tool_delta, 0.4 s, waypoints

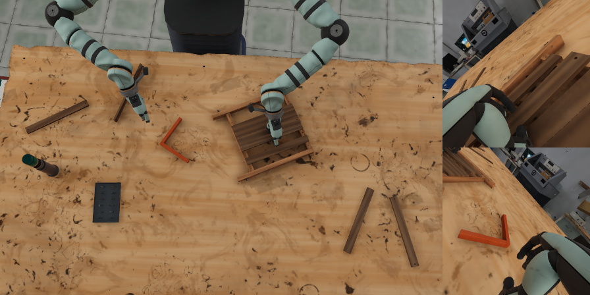R -272 1379 487, 9 100 0, 33 -3 -94, 21, tips 14 16 91, 14 63 92, 5 37 62. L 199 1435 411, -5 100 -5, -38 2 93, 12, tips 14 -22 90, 15 -57 91, 5 -37 53. Base. Camera 1466, 1 97 25, 100 -1 0

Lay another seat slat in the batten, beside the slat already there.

R500500500500500500501t500500500i500500500m500500500 L500501502499499497488t501489495i501509497m500500500 B500500500
